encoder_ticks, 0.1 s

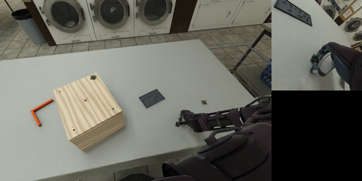R joints 9 75 -71 98 -10 -41 122, 303 -427 2, 0 0 -100, 84 -54 0, 12, tips 15 22 90, 15 56 92, 5 37 62, -9 34 55, -18 32 50. Torso joints 756. Base. Head -26 51. Camera 118 -37 711, 56 -27 -78, -44 -90 0
2147,2904,1237,3159,1931,1586,3438,12,15,22,90,15,56,92,5,37,62,-9,34,55,-18,32,50,756,0,0,2048,1754,2633

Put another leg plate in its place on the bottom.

2147,2899,1237,3152,1929,1588,3439,12,15,22,90,15,56,91,5,37,63,-9,34,54,-18,32,50,756,0,0,2048,1756,2633
